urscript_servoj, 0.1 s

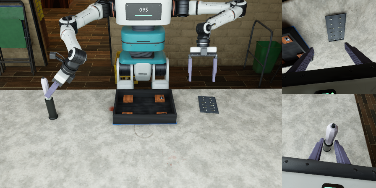R joints 85 32 -93 55 -124 104 -61, 579 -452 153, -9 -63 -77, -99 15 0, 38. L joints 106 72 -114 127 67 -67 54, 458 300 150, 42 0 -91, 11 99 5, 110. Torso joints 346. Base. Camera 1538 -31 781, -83 1 -56, 1 100 0
servoj([1.4900, 0.5602, -1.6247, 0.9672, -2.1680, 1.8184, -1.0563]) # right
rq_move(179) # right
servoj([1.8522, 1.2567, -1.9811, 2.2233, 1.1735, -1.1685, 0.9405]) # left
rq_move(36) # left
set_torso([0.346])
set_base([0.000, 0.000, 0.0000])

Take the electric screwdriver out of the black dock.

servoj([1.4865, 0.5818, -1.6289, 0.9719, -2.1724, 1.8003, -1.0719]) # right
rq_move(187) # right
set_base([0.000, 0.000, -0.0002])
